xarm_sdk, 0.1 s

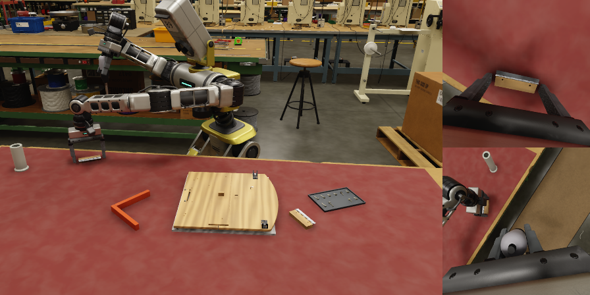R 398 -190 292, 43 -1 -90, 0 -100 0, 33. L 559 -17 15, -1 0 -100, 96 -28 -1, 96. Base. Camera 938 1259 628, -57 -71 -42, -78 63 0
right.set_servo_cartesian([398.3, -190.4, 291.9, 179.7, -25.3, 0.0])
right.set_gripper_position(254)
left.set_servo_cartesian([558.9, -17.5, 15.4, -179.7, 0.1, 73.9])
left.set_gripper_position(742)
base.move(0.0, 0.0, 0.0)

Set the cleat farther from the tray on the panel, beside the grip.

right.set_servo_cartesian([398.0, -190.4, 292.7, 179.7, -25.3, 0.0])
right.set_gripper_position(182)
left.set_servo_cartesian([559.0, -17.4, 15.7, -179.7, 0.1, 73.8])
left.set_gripper_position(811)
base.move(-0.1, 0.0, 0.0)
